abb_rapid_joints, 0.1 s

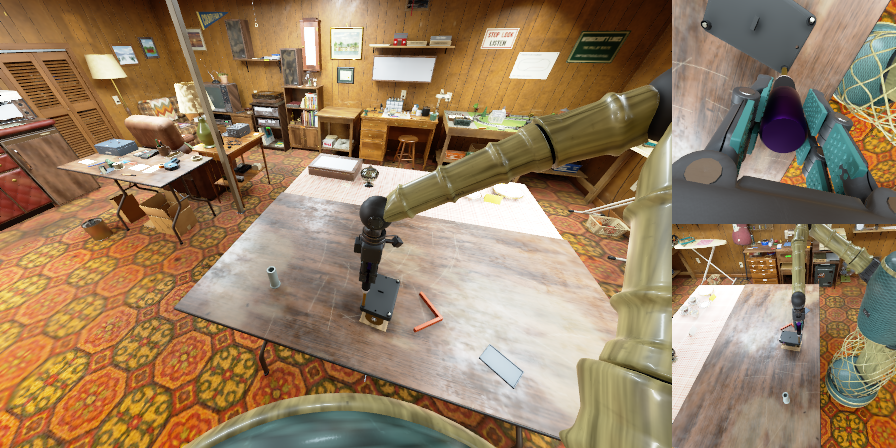R joints 129 35 41 127 104 54 -2, 578 -133 1069, 0 0 -100, -97 25 0, 33. Torso joints 773. Camera 135 -5 1632, 77 -5 -63, -6 -100 0
MoveAbsJ [128.9,34.9,41.0,126.7,104.4,53.7,-2.5], vmax, fine, tool0;
g_MoveTo 33.0;
Set_torso [772.7];

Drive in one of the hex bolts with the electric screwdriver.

MoveAbsJ [128.4,35.0,40.9,126.4,104.3,53.3,-2.6], vmax, fine, tool0;
g_MoveTo 0.4;
